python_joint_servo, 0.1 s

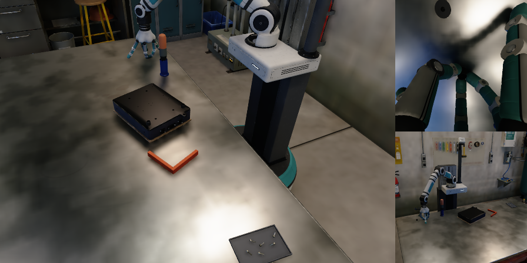R joints 50 52 81 0 47 -150, 464 -480 17, 0 0 -100, -17 99 0, 12, tips 0 -12 146, 98 -32 141, 9 13 146, -8 12 146, -100 -32 140. Torso joints 623. Base. Camera 875 1030 773, -34 -68 -65, -91 42 2
arm.servo_j([0.870, 0.911, 1.406, 0.006, 0.826, -2.613])
arm.gripper.move(0.012)
arm.move_thumb(0.000, -0.012, 0.146)
arm.move_index(0.098, -0.032, 0.141)
arm.move_middle(0.009, 0.013, 0.146)
arm.move_ring(-0.008, 0.012, 0.146)
arm.move_little(-0.100, -0.032, 0.140)
torso.move(0.623)
base.move(0.000, 0.000, 0.000)

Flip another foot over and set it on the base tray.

arm.servo_j([0.865, 0.874, 1.421, -0.005, 0.845, -2.579])
arm.gripper.move(0.000)
arm.move_thumb(0.000, -0.010, 0.145)
arm.move_index(0.104, -0.034, 0.137)
arm.move_middle(0.007, 0.010, 0.145)
arm.move_ring(-0.007, 0.010, 0.145)
arm.move_little(-0.104, -0.034, 0.136)
